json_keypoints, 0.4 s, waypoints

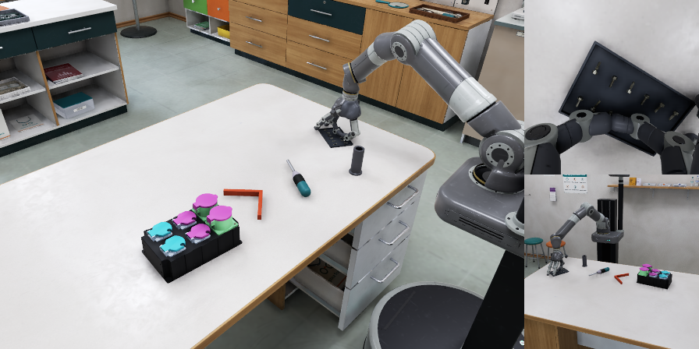R 684 -197 7, 5 4 -100, 99 -12 4, 0, tips 0 -11 157, 30 112 167, 0 7 159, -30 112 167. Base. Camera -129 1197 915, 55 -61 -57, -74 -67 1
{"arm": {"points": [677.8, -201.8, 126.9, 673.7, -195.9, 6.7, 693.5, -198.3, 7.5], "thumb": [0.0, -10.7, 156.8], "index": [30.3, 112.0, 166.7], "middle": [0.0, 6.5, 159.2], "ring": [-30.3, 111.9, 167.2]}, "base": [0.0, 0.0, 0.000]}

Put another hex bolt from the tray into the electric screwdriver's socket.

{"arm": {"points": [677.8, -201.1, 136.0, 673.6, -195.4, 15.8, 693.5, -197.8, 16.7], "thumb": [0.0, -8.1, 156.3], "index": [30.3, 114.3, 165.2], "middle": [0.0, 3.5, 158.1], "ring": [-30.3, 113.7, 165.1]}}
